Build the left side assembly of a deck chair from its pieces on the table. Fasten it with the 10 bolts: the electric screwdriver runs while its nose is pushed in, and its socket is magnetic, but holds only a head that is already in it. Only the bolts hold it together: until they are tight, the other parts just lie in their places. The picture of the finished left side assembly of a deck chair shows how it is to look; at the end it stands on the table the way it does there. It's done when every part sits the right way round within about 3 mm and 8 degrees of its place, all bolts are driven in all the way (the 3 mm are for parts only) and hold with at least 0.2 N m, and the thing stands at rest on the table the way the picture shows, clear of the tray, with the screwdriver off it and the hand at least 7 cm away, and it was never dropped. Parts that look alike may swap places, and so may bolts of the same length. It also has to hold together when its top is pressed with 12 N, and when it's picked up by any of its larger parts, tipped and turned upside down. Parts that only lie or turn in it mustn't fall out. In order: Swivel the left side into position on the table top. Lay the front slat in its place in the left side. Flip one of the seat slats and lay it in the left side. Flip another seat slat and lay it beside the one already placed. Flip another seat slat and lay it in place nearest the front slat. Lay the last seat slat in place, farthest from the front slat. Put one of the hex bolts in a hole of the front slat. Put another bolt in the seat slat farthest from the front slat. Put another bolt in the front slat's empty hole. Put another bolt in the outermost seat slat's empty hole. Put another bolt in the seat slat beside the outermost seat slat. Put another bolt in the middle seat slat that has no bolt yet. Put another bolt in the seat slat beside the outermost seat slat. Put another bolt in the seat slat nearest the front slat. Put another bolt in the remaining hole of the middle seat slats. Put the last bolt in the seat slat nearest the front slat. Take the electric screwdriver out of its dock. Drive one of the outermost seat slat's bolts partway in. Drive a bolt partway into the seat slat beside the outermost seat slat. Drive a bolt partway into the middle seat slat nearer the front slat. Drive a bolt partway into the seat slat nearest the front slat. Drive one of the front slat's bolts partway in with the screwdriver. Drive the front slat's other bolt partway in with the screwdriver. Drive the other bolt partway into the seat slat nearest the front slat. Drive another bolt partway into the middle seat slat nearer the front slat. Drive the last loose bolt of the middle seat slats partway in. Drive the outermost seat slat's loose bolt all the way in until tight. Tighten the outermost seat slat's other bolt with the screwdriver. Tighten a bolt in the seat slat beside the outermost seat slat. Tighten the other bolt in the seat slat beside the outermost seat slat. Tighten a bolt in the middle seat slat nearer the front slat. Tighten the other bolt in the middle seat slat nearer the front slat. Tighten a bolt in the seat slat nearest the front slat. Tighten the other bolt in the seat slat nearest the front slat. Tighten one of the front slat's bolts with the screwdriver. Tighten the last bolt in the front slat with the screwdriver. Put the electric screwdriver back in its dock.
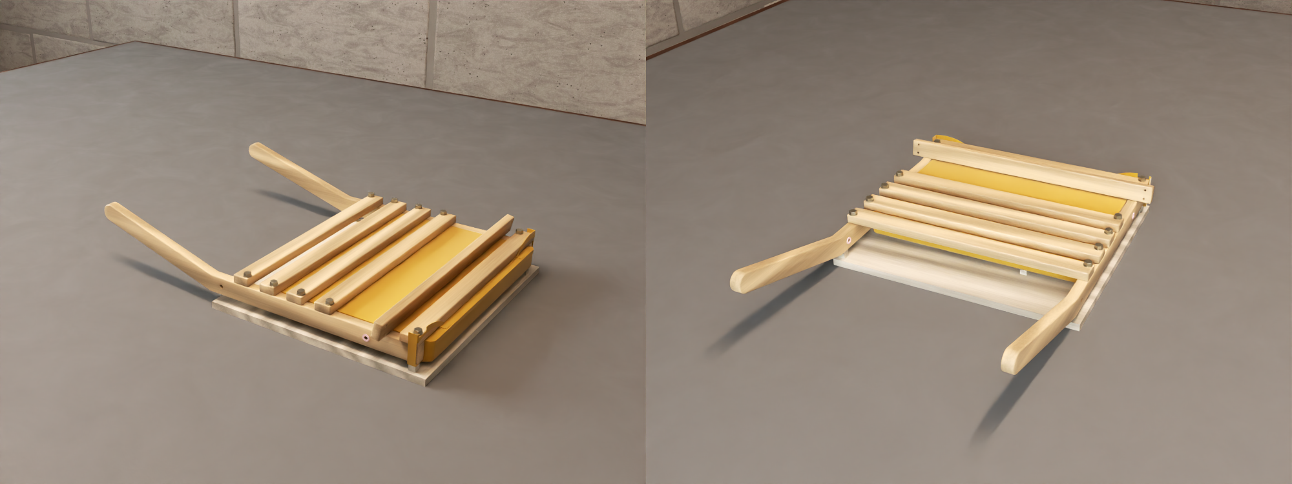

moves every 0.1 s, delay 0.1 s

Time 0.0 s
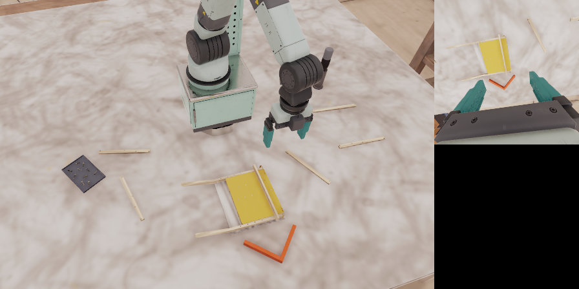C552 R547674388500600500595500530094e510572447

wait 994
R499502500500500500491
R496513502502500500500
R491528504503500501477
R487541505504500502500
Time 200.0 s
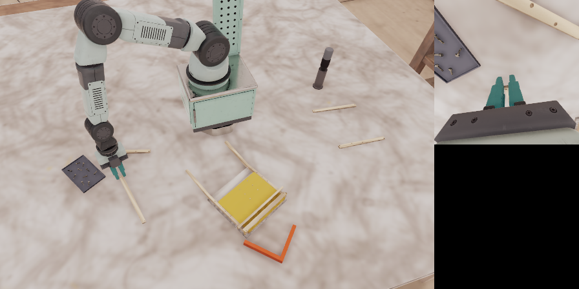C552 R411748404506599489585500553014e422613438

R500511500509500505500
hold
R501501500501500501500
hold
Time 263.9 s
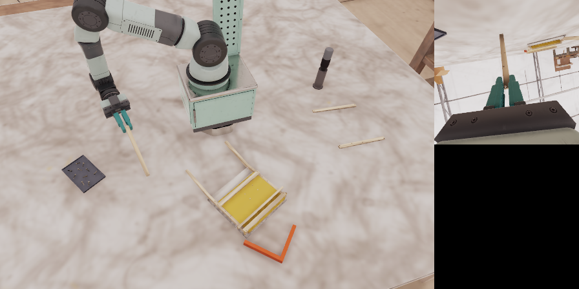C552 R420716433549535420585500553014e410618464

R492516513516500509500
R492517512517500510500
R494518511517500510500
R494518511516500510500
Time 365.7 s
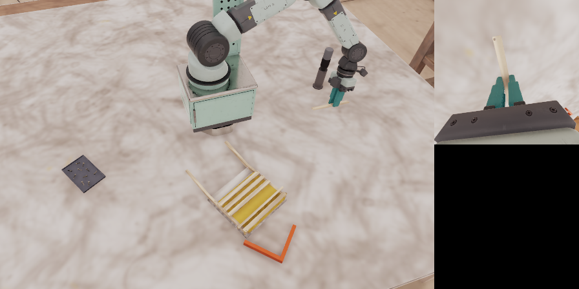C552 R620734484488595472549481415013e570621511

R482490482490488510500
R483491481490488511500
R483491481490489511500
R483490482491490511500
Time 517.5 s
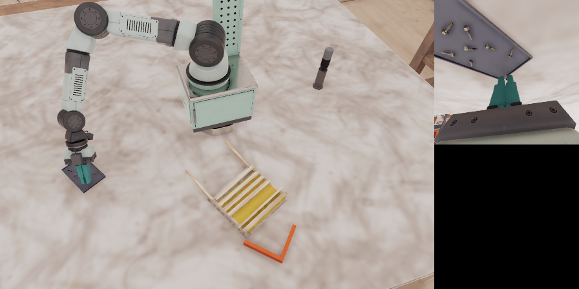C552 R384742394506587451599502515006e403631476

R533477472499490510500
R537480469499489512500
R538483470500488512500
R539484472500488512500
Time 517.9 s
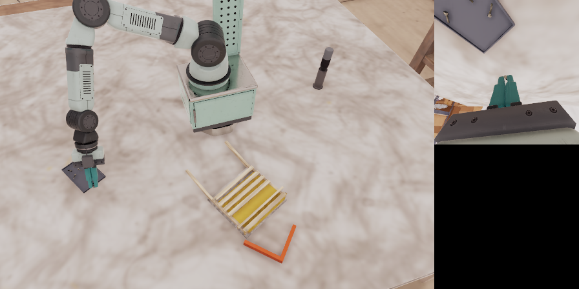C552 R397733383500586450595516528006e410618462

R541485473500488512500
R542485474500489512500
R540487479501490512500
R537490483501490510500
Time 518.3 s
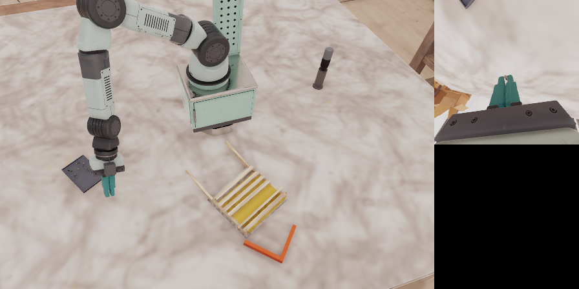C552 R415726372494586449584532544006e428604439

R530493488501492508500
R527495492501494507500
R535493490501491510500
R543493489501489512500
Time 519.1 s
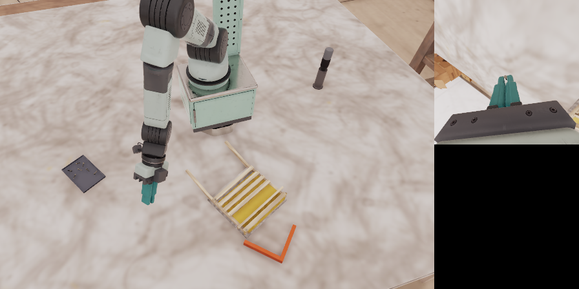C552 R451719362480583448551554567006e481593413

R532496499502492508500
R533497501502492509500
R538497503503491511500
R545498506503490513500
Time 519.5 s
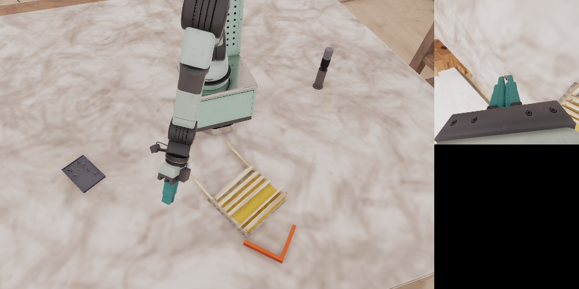C552 R464717362476582448536557573006e497592413

R547499509503489513500
R544500510504489512500
R535500509503492510500
R529500509503493509500
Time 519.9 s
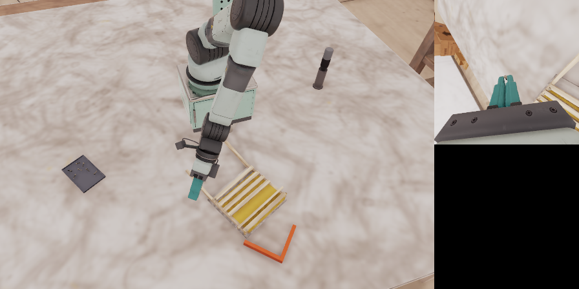C552 R484716365470579447513558580006e525595419

R530501511503492509500
R534503515504491511500
R536503519505491513500
R537502521505490513500
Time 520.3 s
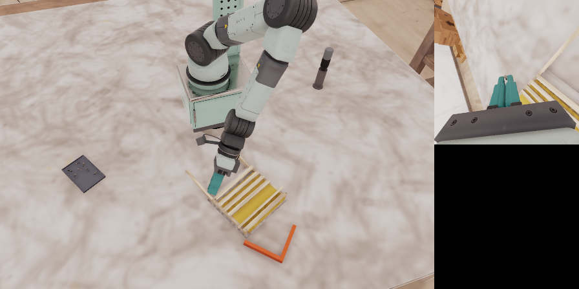C552 R500717372463577447491553584006e554604436

R536503523505490512500
R533505524505491512500
R525505519504493509500
R521505518504493508500
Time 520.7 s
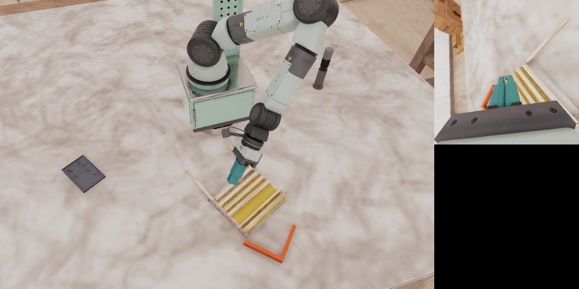C552 R513718381458574447472545585006e568613454

R521507524505493510500
R525509530506491513500
R526511533506490514500e516539565
R524513534507490513500
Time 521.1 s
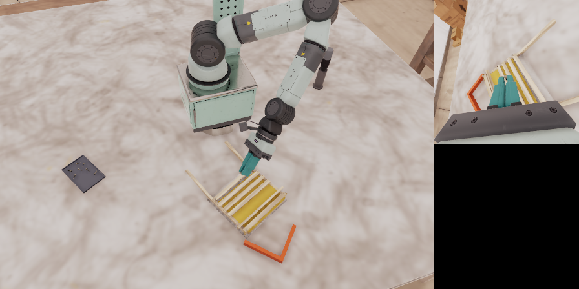C552 R525722393452570447453531583006e579629483

R520515536507491513500
R518516537507491513500
R517516537508491513500e493527547
R515518534507493512500
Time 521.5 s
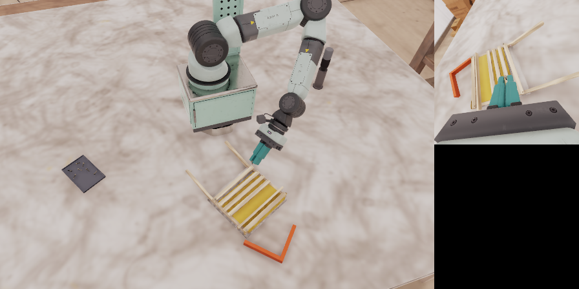C552 R533728407447565446439514578006e579639501

R510522522505495508500
R504521509
R501513503
hold
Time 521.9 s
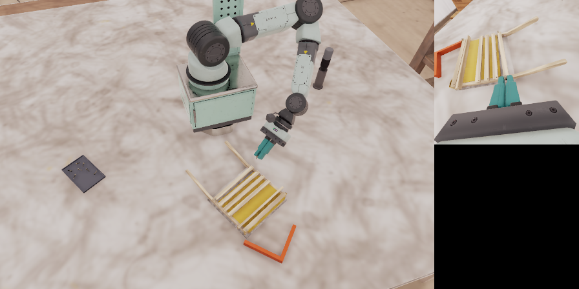C552 R537736417443562447432500573006e577649512

hold
hold
hold
hold
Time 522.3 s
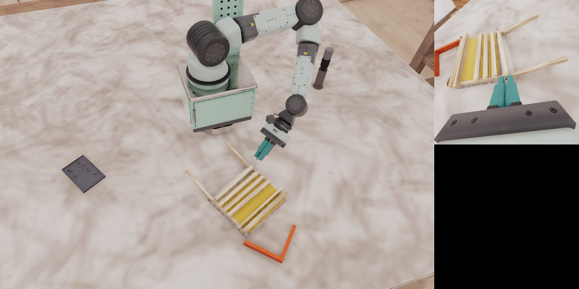C552 R537737418443563447432500573006e577649512

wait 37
R499500499
R493502495
R487505490
R489507490
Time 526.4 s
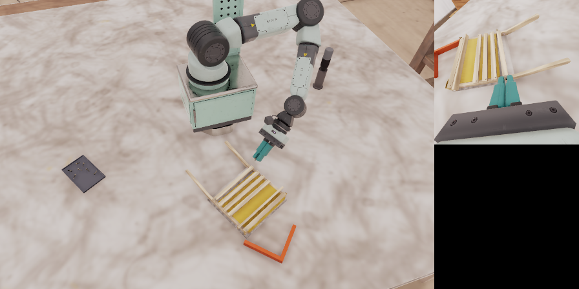C552 R535738416443563447432500573006e577649510

R494507494
R498507498
R500506500
R500504500
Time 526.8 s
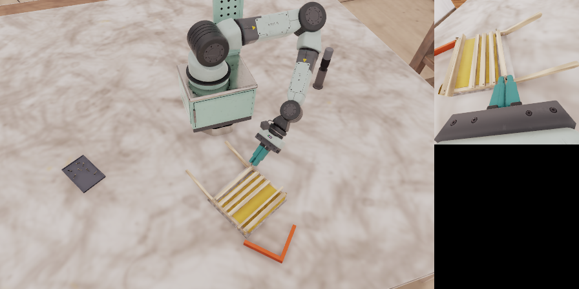C552 R533741414443563447432500573006e579651506

R500502500
R500502500
R500502500
R500502500
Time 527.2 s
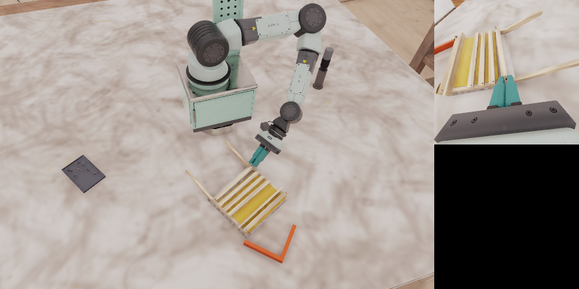C552 R533742414443563447432500573006e579652506

R500502500
hold
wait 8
R500501500
hold
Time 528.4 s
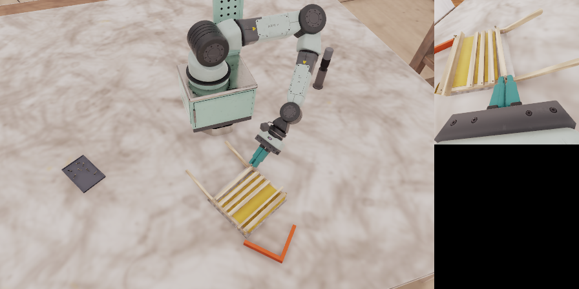C552 R533743414443563447432500573006e579653505

hold
R500500500500500500504
hold
hold
hold
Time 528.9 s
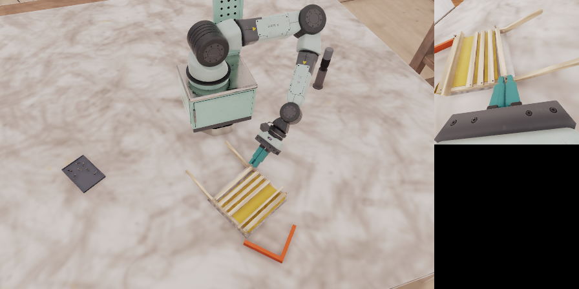C552 R533743414443563447432500573010e579653505

R501499500
R501495501
R502491502500500500505
R503487503
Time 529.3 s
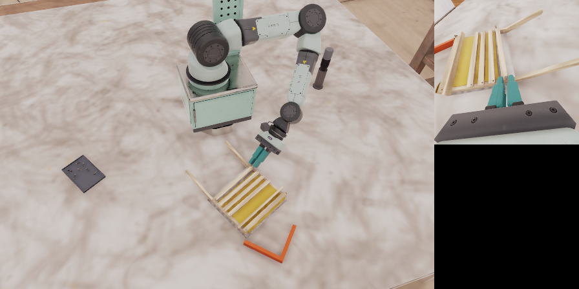C552 R533742414443563447432500573010e579652506

R503487503
R502493501
hold
hold
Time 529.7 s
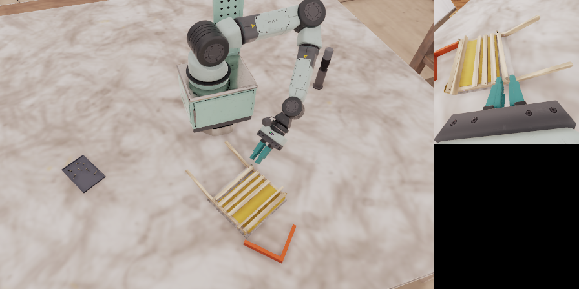C552 R534738415443563447432500573015e578648508

hold
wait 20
R500500501502500498500
R500501501507500494500
R500501501510500490500
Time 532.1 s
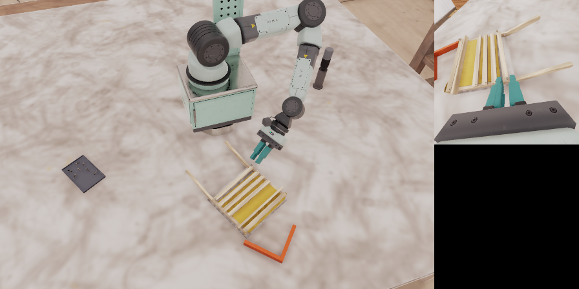C552 R534738415444564448432500573015e578647507

R500500501511500488500
R500500501511500487500
R500500500512500487500
R500500500512500488500
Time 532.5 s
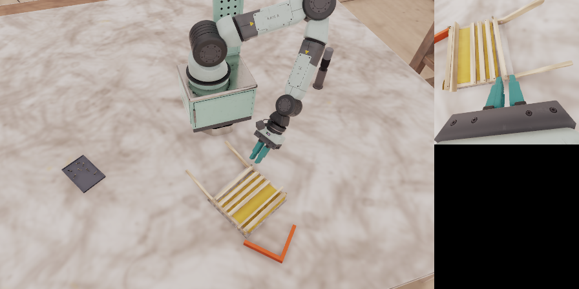C552 R534738415456580459432500573015e578626485

R500501500511500488500
R500500500512500487500
R500500500512500487500
R500500500512500487503
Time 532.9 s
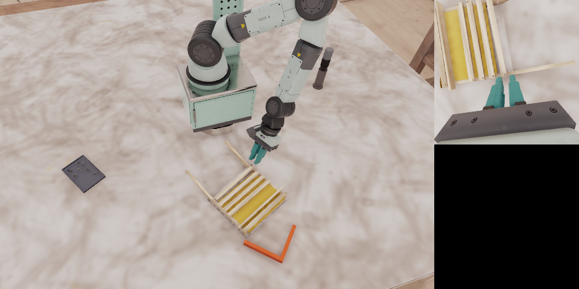C552 R534738415472593475432499573015e565607455

R501500500512500487500
R500500500512500487500
R499500500511500488496
R499500500509500491500
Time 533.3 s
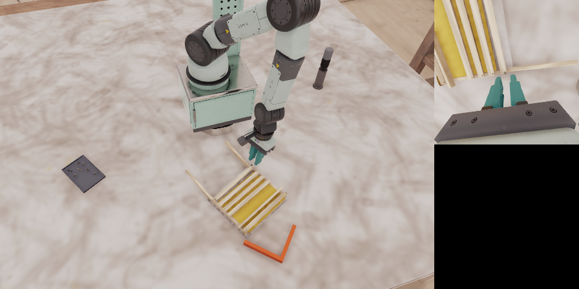C552 R534738415491599492432500573018e543599429

hold
R500500500
R500500500500501499500
hold
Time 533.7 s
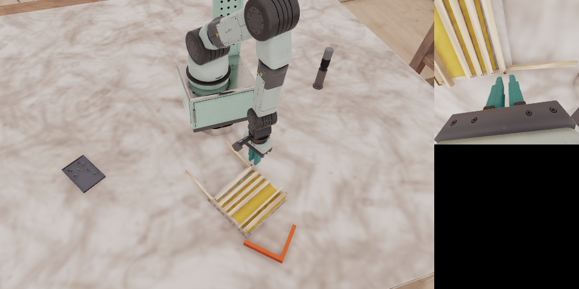C552 R534738415499600500431499573014e531598420

R500500500500500500500
hold
hold
hold
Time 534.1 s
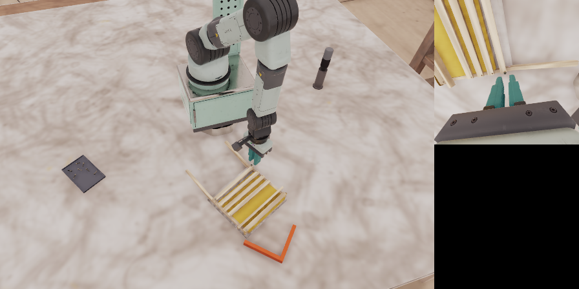C552 R534738415500600500432500573014e531598420

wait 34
R500501500
R499504499
R498507498
R499506498
R500505498
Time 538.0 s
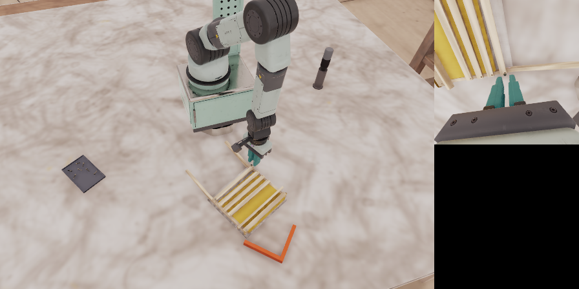C552 R534740415500600500432500573014e531599418

R500505499
R500504500
R500502500
hold
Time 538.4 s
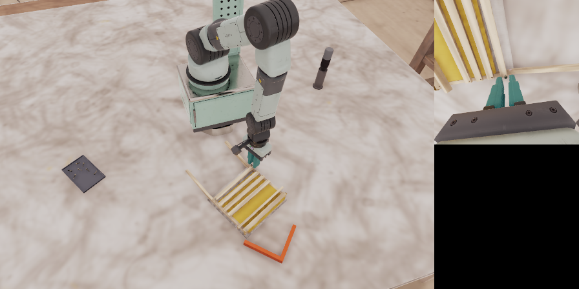C552 R534742415500600500432500573014e531602417

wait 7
R499500500500500500495
hold
hold
R500500500500500500497
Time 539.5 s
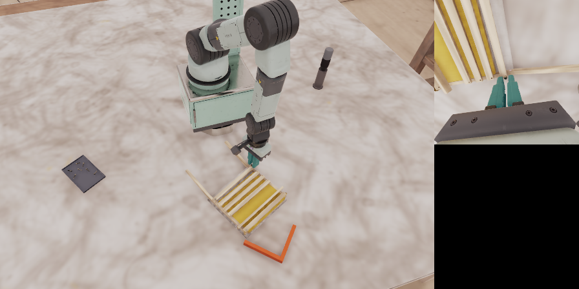C552 R533742415500600500432500573008e531602416

hold
hold
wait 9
R500498500
R500493500
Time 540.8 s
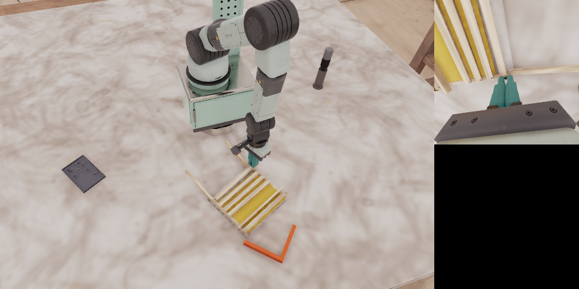C552 R533742415500600500432500573006e531601417

R501490499
R504489494
R508491488
R512494481
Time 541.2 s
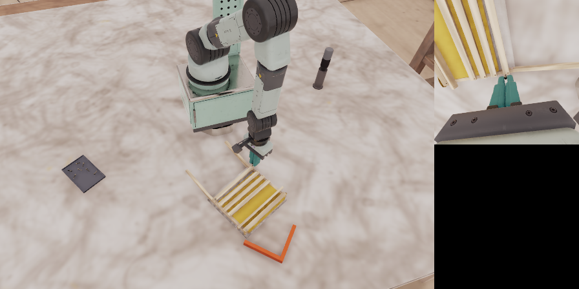C552 R535738413500600500432500573006e530598419

R514497476
R516499474
R517500473e509506500
R517499473
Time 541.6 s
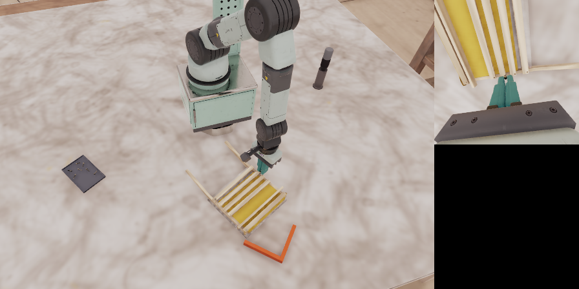C552 R542736400500600500432500573006e533599420

R516499473
R515500474
R513500478
R507499488
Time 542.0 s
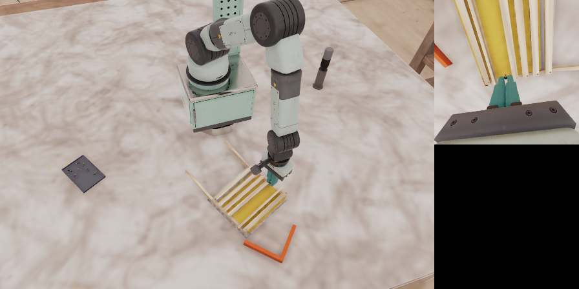C552 R549736390500600500432500573006e536602419

R502500496
hold
hold
hold
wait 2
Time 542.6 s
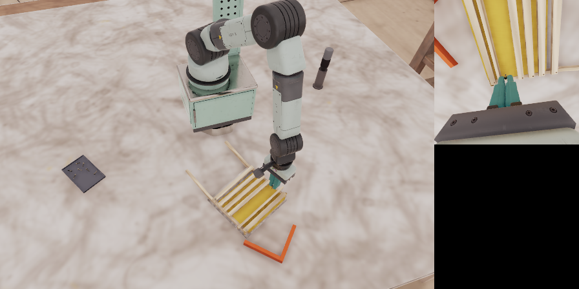C552 R549736389500600500432500573006e536603418

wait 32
R502500499
R510501498
R518502497500500501500
R521502496
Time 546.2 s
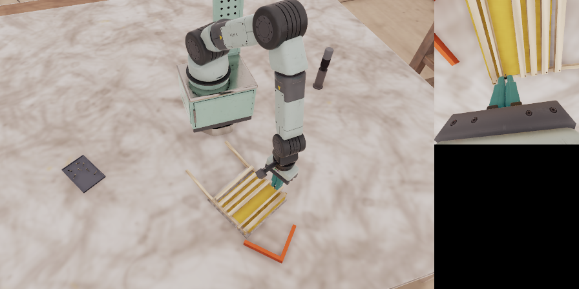C552 R552736388500600500432500573006e537603419

R520502495500500501500
R513504497
R506506499
R502506500
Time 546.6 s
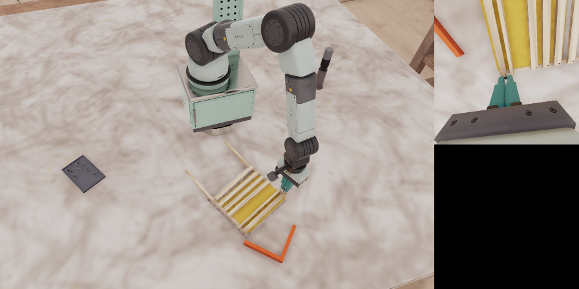C552 R559738386498600500432499573006e543607420

R501505500
R500503500
R499502500
R499502500
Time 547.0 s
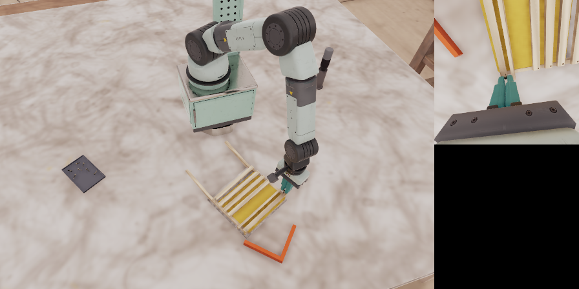C552 R560740387498600500432499573006e543609419

R500502500
hold
R500501500
R500501500
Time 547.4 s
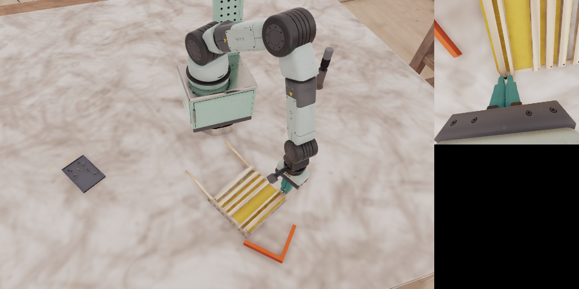C552 R560740387498600500432499573006e543609419

hold
hold
hold
hold
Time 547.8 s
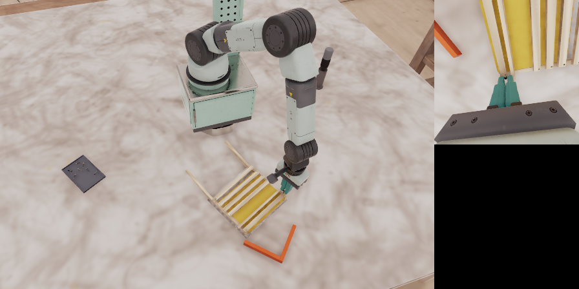C552 R560741387498600500432499573006e543609419

hold
hold
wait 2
R500501500
hold
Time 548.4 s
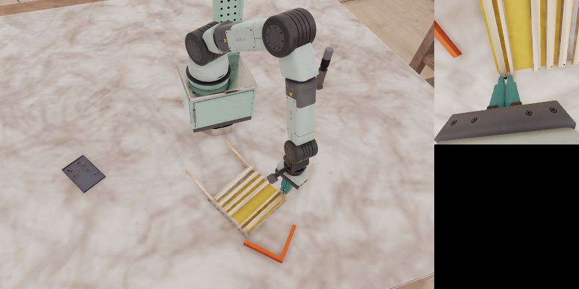C552 R560741387498600500432499573006e543609419

hold
hold
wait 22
R500501500500500500505
hold
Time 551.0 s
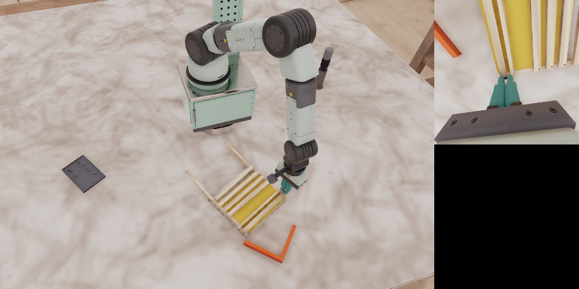C552 R560741387498600500432499573006e543609419

hold
R499500500
hold
hold
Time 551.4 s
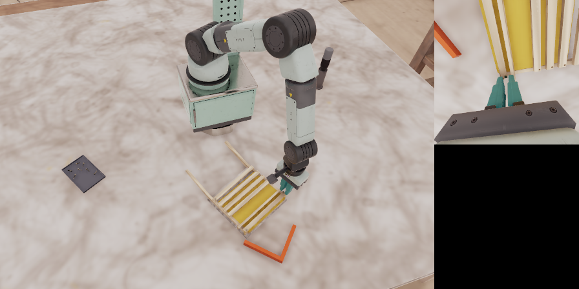C552 R559741386498600500432499573011e543609419

R500498500
R500493500
R501488500500500500504
R501485500
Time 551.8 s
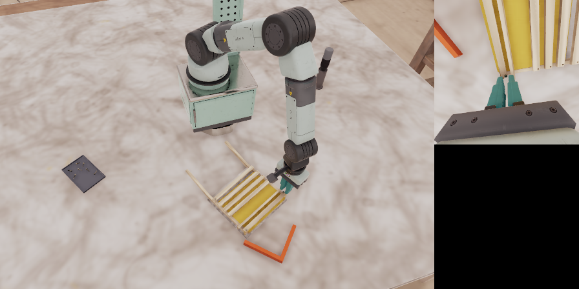C552 R559739386498600500432499573011e543608419

R500487501
hold
hold
R500500500
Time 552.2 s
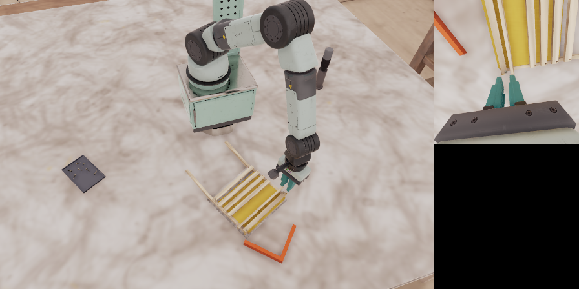C552 R560735387498600500432499573015e542605422

hold
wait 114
R497494500e501496505
R493484500499501500500
R481482502499505499500
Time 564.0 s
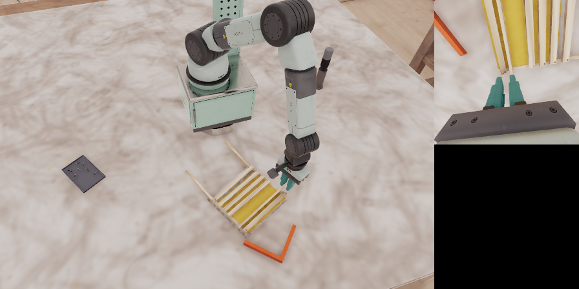C552 R558732387498600499432499573015e541602424

R464488506498509497500
R453494509498511496500
R452496510498511496500
R451497509498511496500
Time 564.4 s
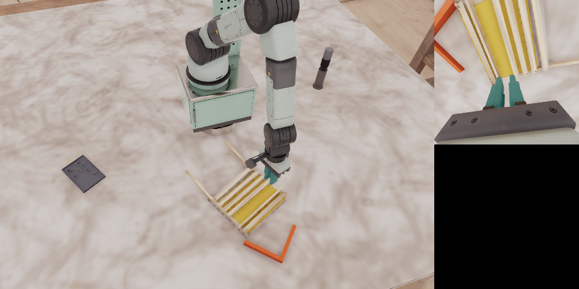C552 R540728390503600496445505583015e526594421

R452499508498511496500
R454499507499510497500
R458499506499509497500
R465500505499507497500
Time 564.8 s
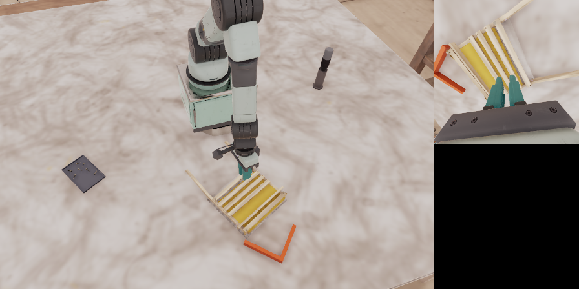C552 R522727393508599493457509590015e511591417

R469500504499507497500
R468501504499507497500
R460501505499509497500
R454501507499511496500
